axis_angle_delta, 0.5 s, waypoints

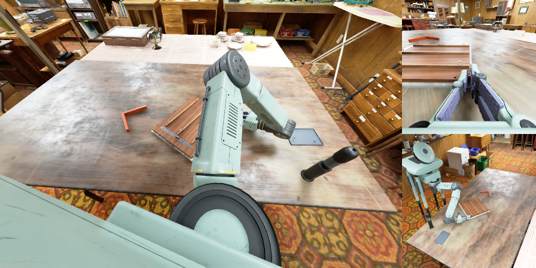R 741 34 792, 31 91 -25, 95 -32 0, 5. Base. Head 19 53. Camera 226 24 1285, 57 19 -80, 32 -95 0

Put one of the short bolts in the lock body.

position: -0.4 0.8 3.0; rotation: -0.94 0.34 -0.04 20.4; gripper: 0.0
